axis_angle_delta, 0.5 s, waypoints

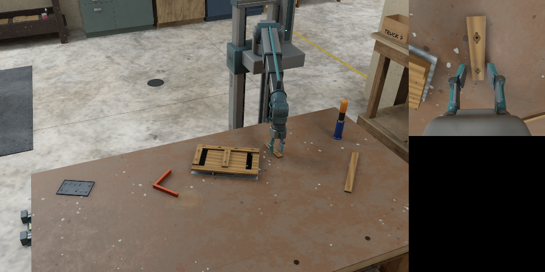R 731 -261 27, 1 -1 -100, -11 99 -1, 44. Base. Camera 2143 -1089 1209, -79 25 -56, 32 95 -2

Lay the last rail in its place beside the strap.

position: 0.0 0.1 -1.0; rotation: 0.40 -0.83 0.38 0.1; gripper: 2.1
base: 0.0 0.0 0.0
